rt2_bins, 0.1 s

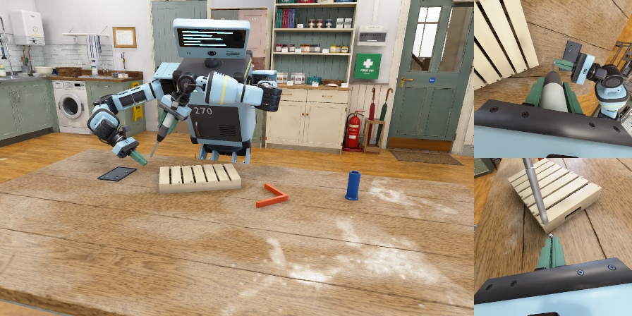R 500 -179 62, -1 79 -61, 100 1 0, 2. L 498 -75 215, -1 -50 -87, 1 -87 50, 35. Base. Camera 1623 489 491, -93 -22 -31, -24 97 2

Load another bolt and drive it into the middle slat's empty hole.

0 128 128 128 128 128 128 255 128 127 127 128 128 128 196 128 128 128
